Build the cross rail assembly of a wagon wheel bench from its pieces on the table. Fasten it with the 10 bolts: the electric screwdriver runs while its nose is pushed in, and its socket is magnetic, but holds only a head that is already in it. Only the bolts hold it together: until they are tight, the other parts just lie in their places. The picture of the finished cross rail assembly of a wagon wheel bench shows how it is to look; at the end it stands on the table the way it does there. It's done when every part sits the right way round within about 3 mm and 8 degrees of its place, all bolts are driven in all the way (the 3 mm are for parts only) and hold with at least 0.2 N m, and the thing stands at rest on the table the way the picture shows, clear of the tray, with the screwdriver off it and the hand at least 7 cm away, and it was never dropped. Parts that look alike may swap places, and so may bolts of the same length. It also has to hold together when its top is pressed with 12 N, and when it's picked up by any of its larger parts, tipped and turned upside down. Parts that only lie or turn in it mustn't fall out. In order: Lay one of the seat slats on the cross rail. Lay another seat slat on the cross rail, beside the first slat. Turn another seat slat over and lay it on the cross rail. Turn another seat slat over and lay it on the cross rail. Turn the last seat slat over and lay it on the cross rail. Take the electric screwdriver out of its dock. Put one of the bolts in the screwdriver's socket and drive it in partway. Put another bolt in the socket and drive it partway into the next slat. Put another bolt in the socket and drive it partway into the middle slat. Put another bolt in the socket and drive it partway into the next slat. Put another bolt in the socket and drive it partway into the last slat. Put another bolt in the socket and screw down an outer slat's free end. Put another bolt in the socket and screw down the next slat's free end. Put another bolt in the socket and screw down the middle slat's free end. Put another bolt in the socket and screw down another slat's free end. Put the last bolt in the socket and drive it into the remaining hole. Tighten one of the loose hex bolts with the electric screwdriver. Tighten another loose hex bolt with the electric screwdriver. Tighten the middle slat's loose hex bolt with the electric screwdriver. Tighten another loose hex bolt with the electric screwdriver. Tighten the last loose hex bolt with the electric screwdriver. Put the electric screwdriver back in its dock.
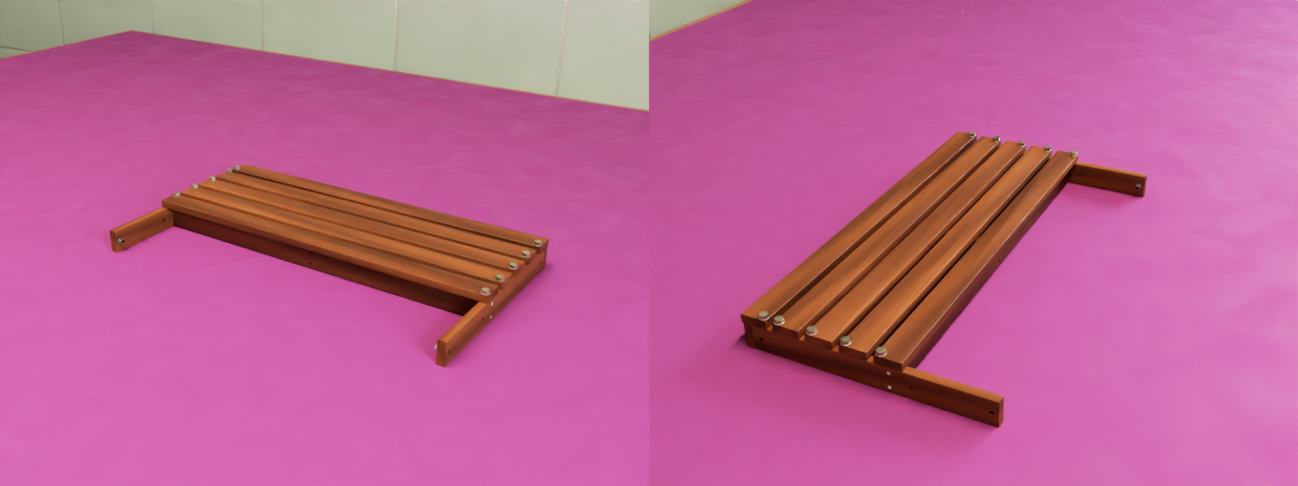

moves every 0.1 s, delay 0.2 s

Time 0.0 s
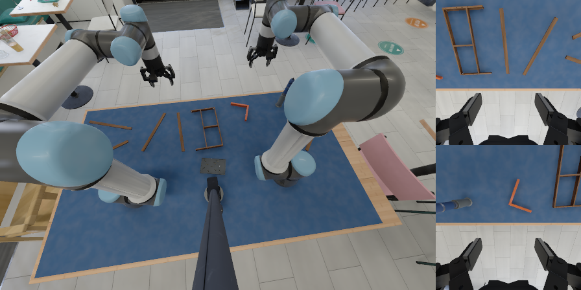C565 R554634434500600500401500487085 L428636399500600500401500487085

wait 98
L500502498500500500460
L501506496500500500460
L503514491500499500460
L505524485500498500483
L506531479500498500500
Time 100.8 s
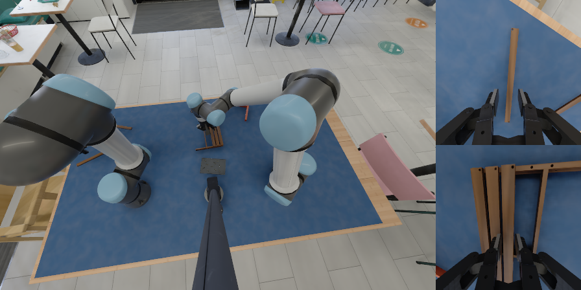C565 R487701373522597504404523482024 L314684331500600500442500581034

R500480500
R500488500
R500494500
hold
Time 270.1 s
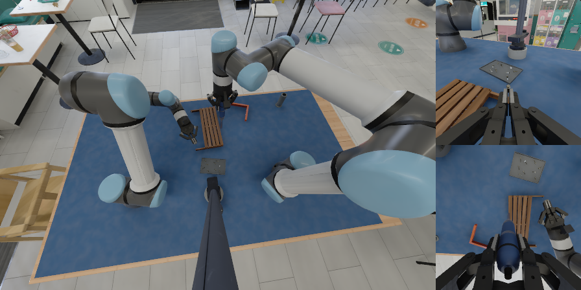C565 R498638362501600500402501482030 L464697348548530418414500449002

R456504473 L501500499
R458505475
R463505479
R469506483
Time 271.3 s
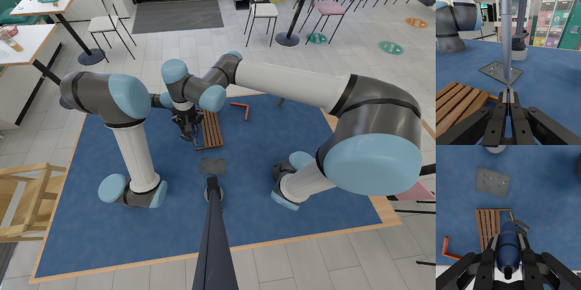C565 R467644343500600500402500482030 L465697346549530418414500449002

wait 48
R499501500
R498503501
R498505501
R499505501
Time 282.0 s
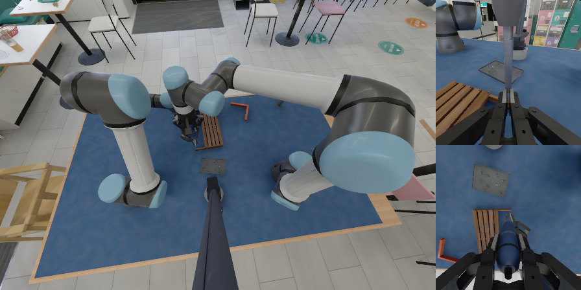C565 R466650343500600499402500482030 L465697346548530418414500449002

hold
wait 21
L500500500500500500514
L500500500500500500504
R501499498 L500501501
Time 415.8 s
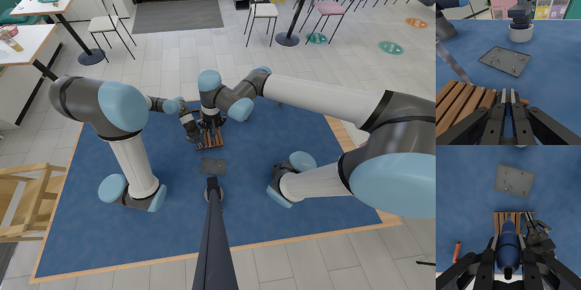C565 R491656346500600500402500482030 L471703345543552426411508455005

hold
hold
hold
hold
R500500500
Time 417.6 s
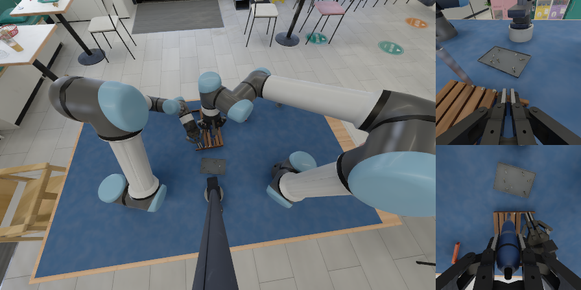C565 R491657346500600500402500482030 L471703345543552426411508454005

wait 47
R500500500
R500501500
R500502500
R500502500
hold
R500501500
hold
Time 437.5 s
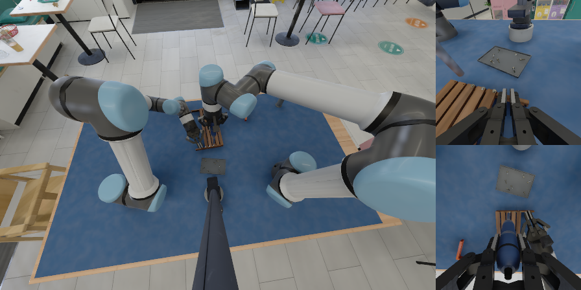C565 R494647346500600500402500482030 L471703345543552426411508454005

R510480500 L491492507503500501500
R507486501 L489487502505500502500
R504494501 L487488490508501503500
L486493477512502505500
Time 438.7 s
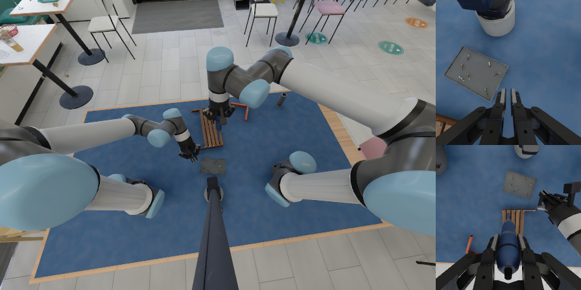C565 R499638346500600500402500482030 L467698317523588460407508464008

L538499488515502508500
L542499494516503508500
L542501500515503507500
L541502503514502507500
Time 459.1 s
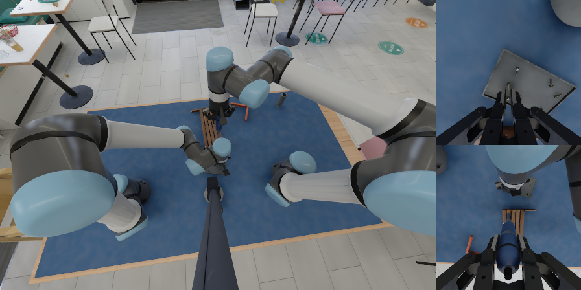C565 R499638346500600500402500482030 L500706319495599511408500462008

L500502500
L500503500
L500503500
hold
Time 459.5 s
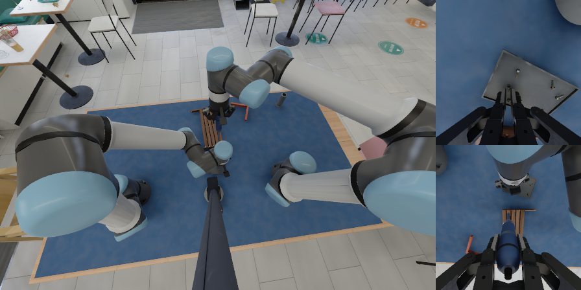C565 R499638346500600500402500482030 L500707319494599513407500462008

hold
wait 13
L500502500500500500495
hold
L500502500500500500494
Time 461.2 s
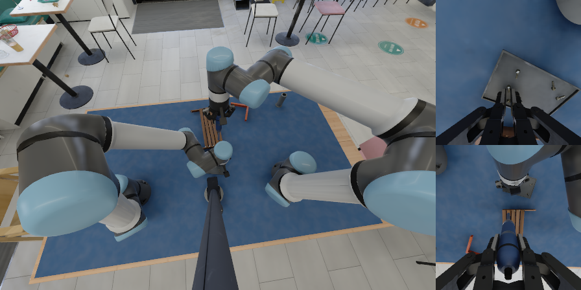C565 R499638346500600500402500482030 L500707319495599513407500462001

hold
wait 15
L500499500
L500493500
L497486500499500499500
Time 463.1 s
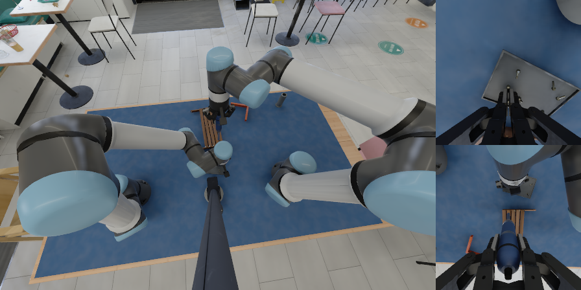C565 R499638346500600500402500482030 L500707319495599513407500462002

L492481498496499498500
L484480496493499496500
L476485495489499494500
L470491494486499492500
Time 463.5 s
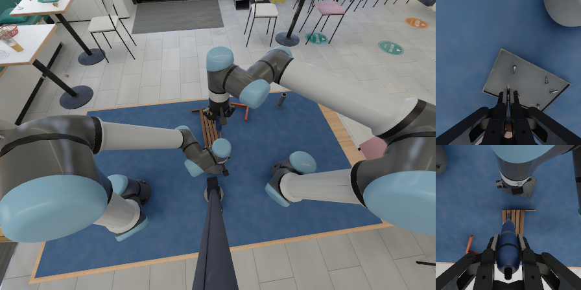C565 R499638346500600500402500482030 L498701318497600509408501462002

L468496493484498492500
L468498494483498492500
L467499497483499492500
R498499500 L468499500483499492500
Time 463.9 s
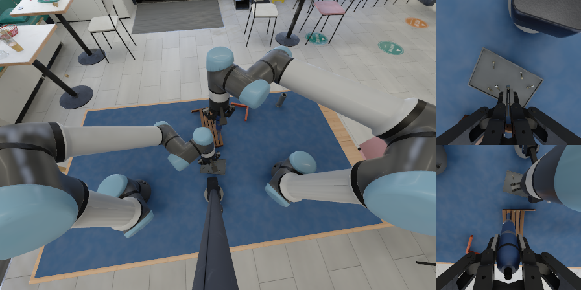C565 R499638346500600500402500482030 L485697315509599489409504459002

R493499499 L469499504483498492500
R486500498 L470498509483498492500
R476502497 L473498515484499493500
R467504496 L475499520484500493500
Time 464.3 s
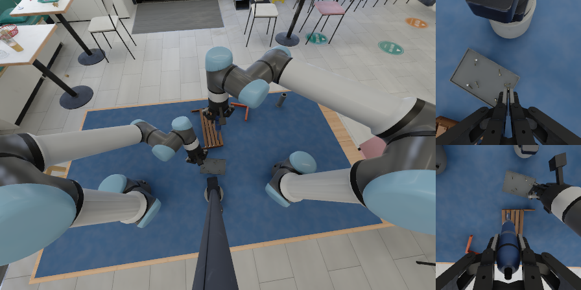C565 R497638346500600500402500482030 L471696316523591466411506455002

R460504495 L479499524483499493500
R458504495 L484498527483499493500
R460504495 L488498529483500493500
R466504496 L492499530483500493500
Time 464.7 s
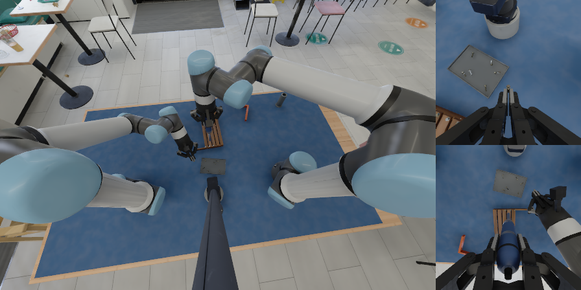C565 R482640344501600500402501482030 L461696325534577446412505452002

R473506496 L496499532482499492500
R482507497 L500500533482499492500
R491507499 L503500533483500492500
R496504500 L505500530484500493500
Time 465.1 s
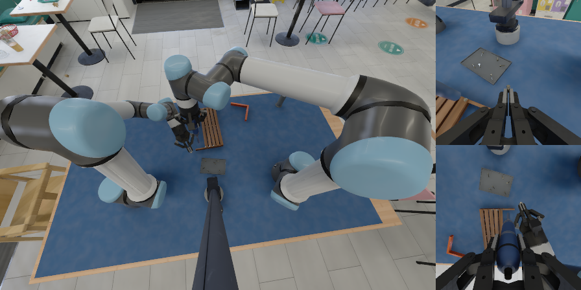C565 R468642342501600500402501482030 L458695338543557430413503450002

R499502500 L507502522486500494500
L509504512489500495500
L511505501492500496500
R500499500 L510505494495500498500
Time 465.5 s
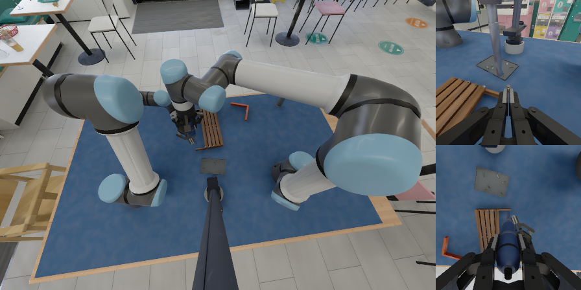C565 R467644342500600500402500482030 L460695349547536420414501450002

L508504491
L505503493
hold
hold
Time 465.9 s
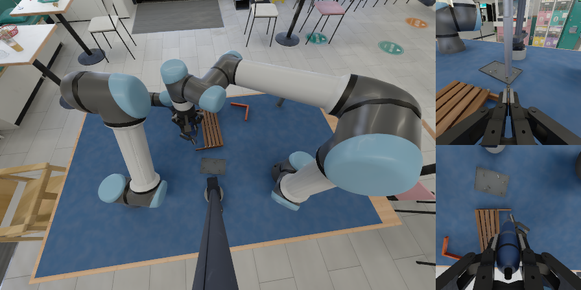C565 R467644342500600500402500482030 L464697347548530417414500450002

L500500500
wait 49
R500500500
R499503501
R499506502
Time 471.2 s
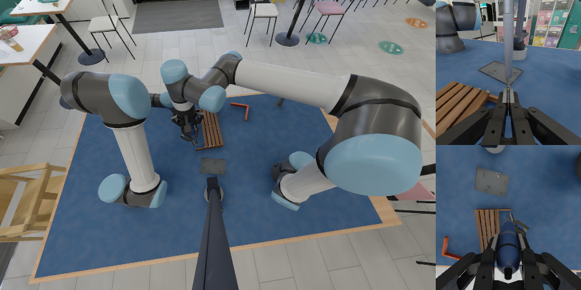C565 R467644342500600500402500482030 L464697346548530418414500450002

R499507502
R499505502
R500503501
R500501501
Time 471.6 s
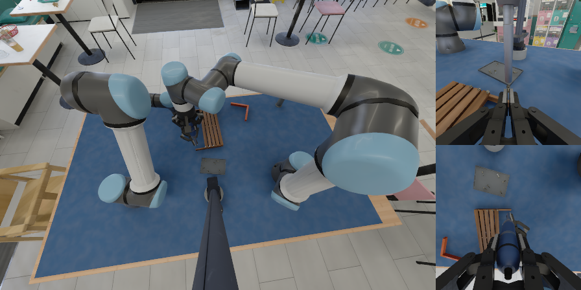C565 R466647343500600500402500482030 L464697346548530418414500450002

R500500500
hold
hold
hold
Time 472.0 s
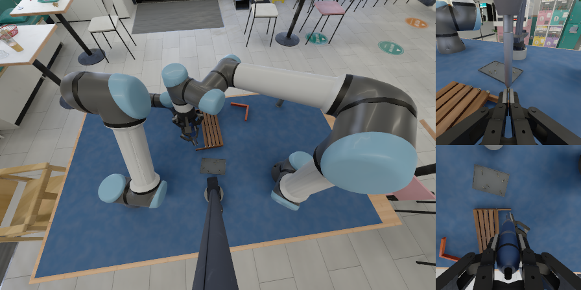C565 R466648343500600500402500482030 L464697346548530418414500450002

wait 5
R500500500
R500502500
R500503500
R500503500
R500505500
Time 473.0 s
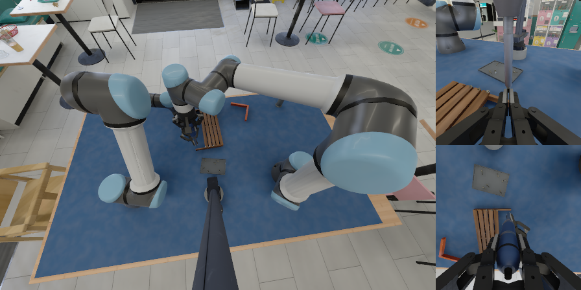C565 R466648343500600500402500482030 L464697346548530418414500450002

R500505500
R500505500
R500505500 L500498500
R500505500
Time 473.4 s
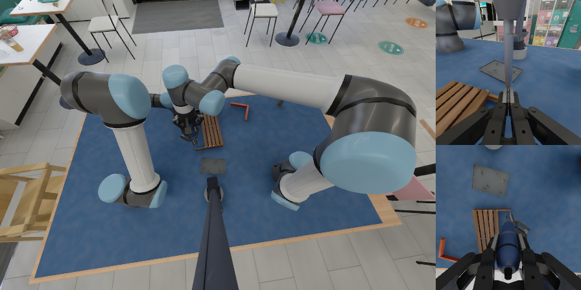C565 R466649343500600500402500482030 L464697346548530418413500450002

R500505500
hold
R500504499
R500502499
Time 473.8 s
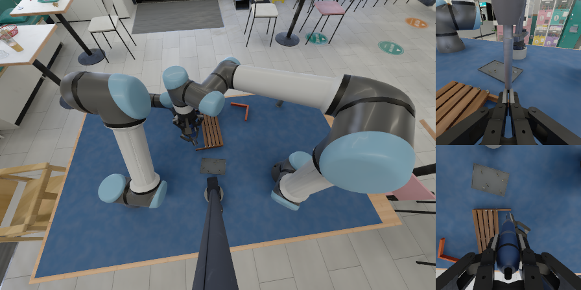C565 R466650343500600500402500482030 L464697346548531418414500450002

R500499499
R500498500
hold
hold
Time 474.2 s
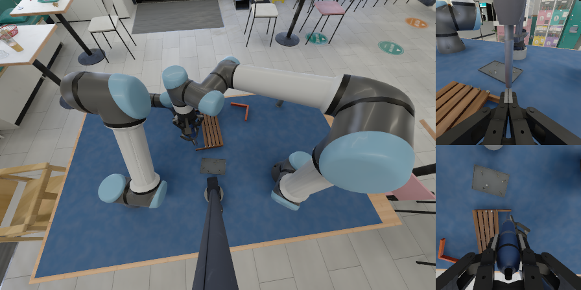C565 R466650343500600499402500482030 L464697347548530418414500450000

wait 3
R500498500
R500495501
R500491500
R500487500
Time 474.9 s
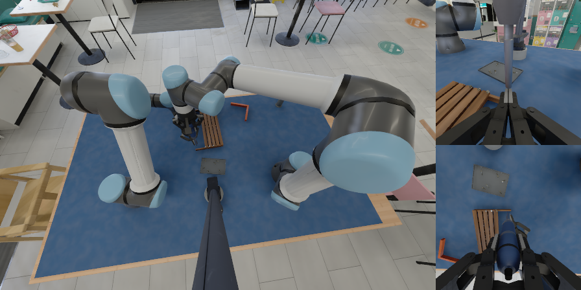C565 R466649343500600499402500482030 L464697346548530418414500450000

R500501500500500500500 L500500500
hold
hold
hold
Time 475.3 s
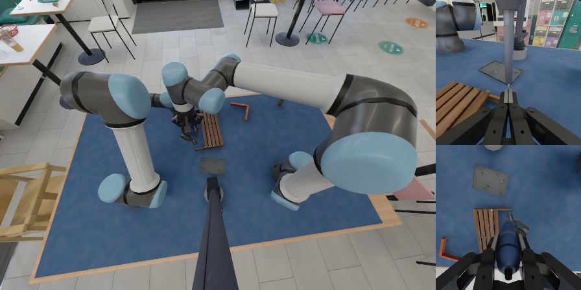C565 R466648343500600499402500482030 L464697346548530418414500450000

hold
hold
hold
hold
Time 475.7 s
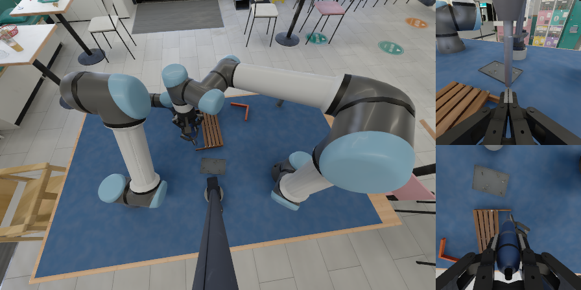C565 R466649343500600499402500482030 L464697346548530418414500450000

hold
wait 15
L500500500500500500514
L500500500500500500510
hold
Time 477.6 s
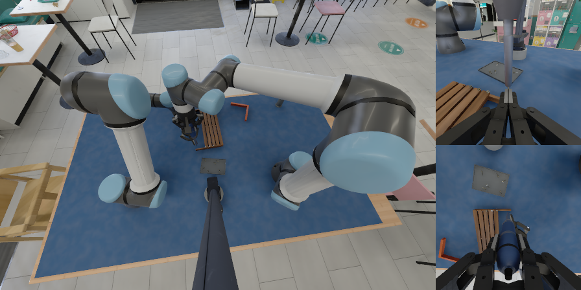C565 R466649343500600499402500482030 L464697346548530418414500450006

R502498497 L499502501
R506497493 L498504503
R513498494 L500506503503500500500
R520501498 L504506501507501501500
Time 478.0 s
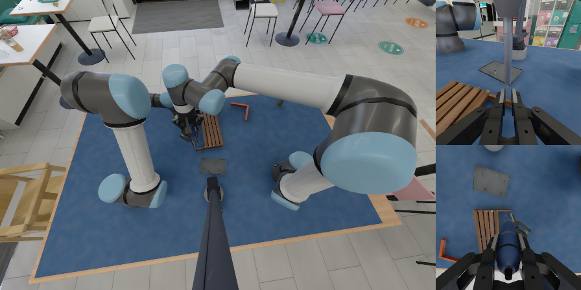C565 R467648342500600499402500482030 L464698347548530418414500450010

R531503504 L509505497510501502503
R541505510 L513504495513502502500
R545506512 L513503495513502502495
R543506511 L511502497511501502500
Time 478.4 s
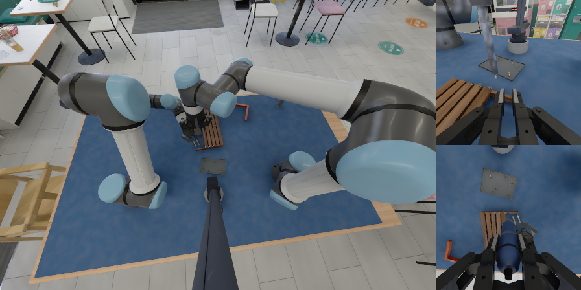C565 R480650343500600499402500482030 L467700346546542421412505452013

R534506508501500499500 L508503498508501502500
R525506506 L505504499505501501500
R515507504 L502506499503500500500
R506507502 L501507500
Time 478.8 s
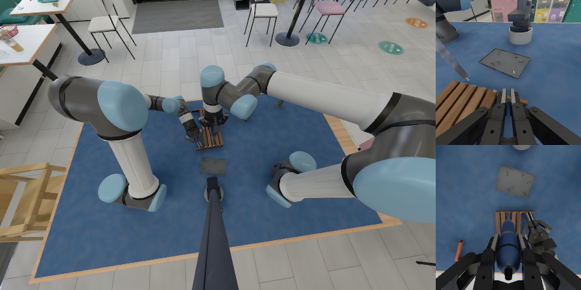C565 R495653347500600500402500482030 L471702345543552426411508455005

R502506500 L500505500
L500504500
hold
hold
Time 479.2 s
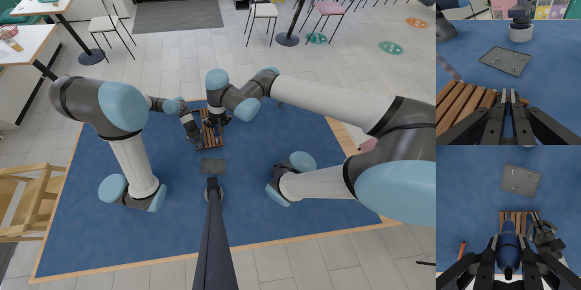C565 R497656347500600500402500482030 L471703345543552426411509454005

hold
hold
hold
hold
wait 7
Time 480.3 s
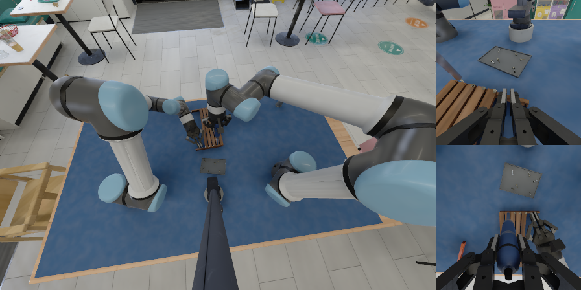C565 R497655347500600500402500482030 L471703345543552426411509454005

hold
hold
hold
hold
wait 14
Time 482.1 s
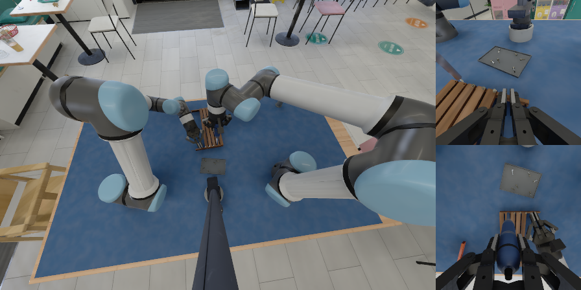C565 R497655347500600500402500482030 L471703345543552426411509454005

hold
hold
hold
hold
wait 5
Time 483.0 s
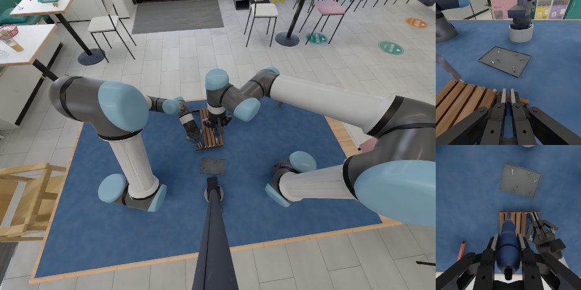C565 R497655347500600500402500482030 L471703345543552426411509454005

hold
hold
hold
hold
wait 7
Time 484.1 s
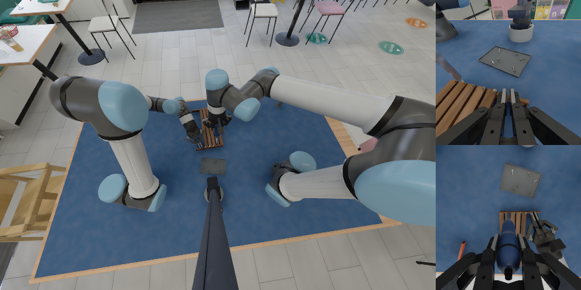C565 R497655347500600500402500482030 L471703345543552426411509454005

hold
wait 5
R499500501
R498501502
hold
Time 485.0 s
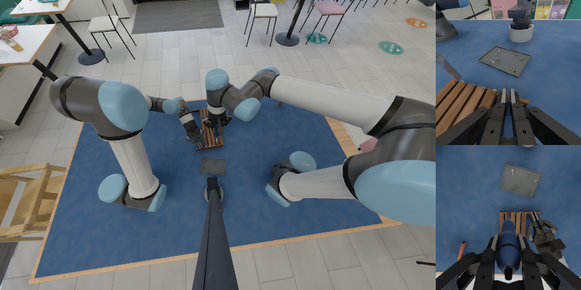C565 R497655347500600500402500482030 L471703345543552426411509454005

R499501501
hold
R500501500
hold
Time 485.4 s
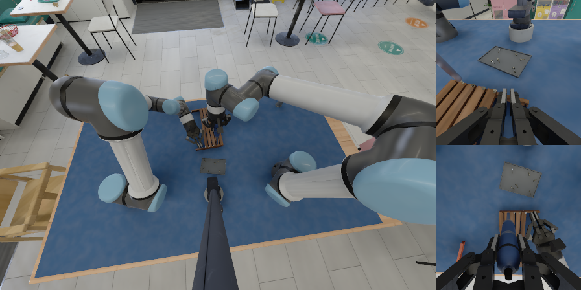C565 R496656348500600500402500482030 L471703345543552426411509454005

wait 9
R500500500
hold
R500501500
R500501500
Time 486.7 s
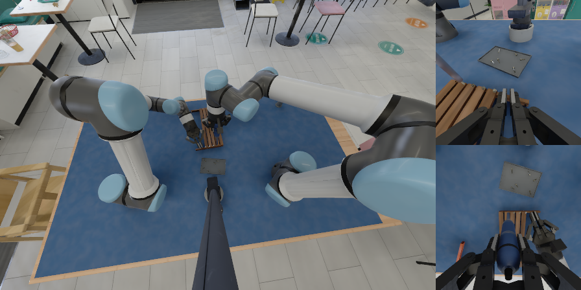C565 R497657348500600500402500482030 L471703345543552426411509454005

hold
hold
hold
hold
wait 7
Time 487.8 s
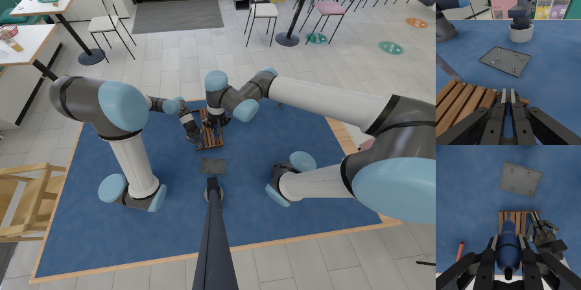C565 R497657348500600500402500482030 L471703345543552426412509454005

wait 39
R500500500
R501501500
R501501499
hold
R500500500
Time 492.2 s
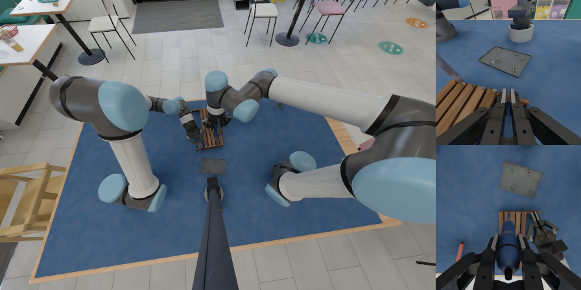C565 R497658348500600500402500482030 L471703345543552426412509454005

R500501500
R500502500
hold
R500501500
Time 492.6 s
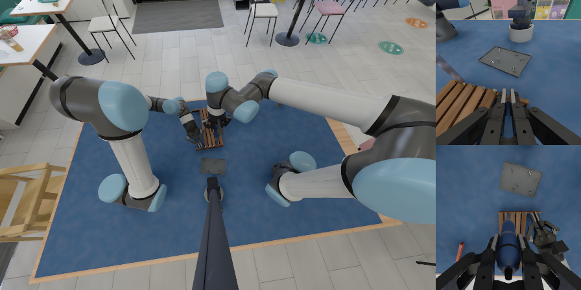C565 R497658348500600500402500482030 L471703345543552426412509454005

hold
hold
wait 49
R500503500
R500504501
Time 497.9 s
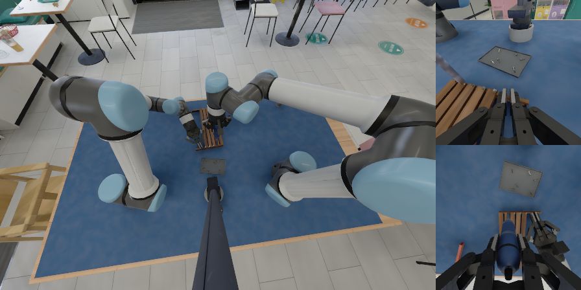C565 R497659348500600500402500482030 L471703345543552426412509454005

R500504500
R500504500
R500504500
hold
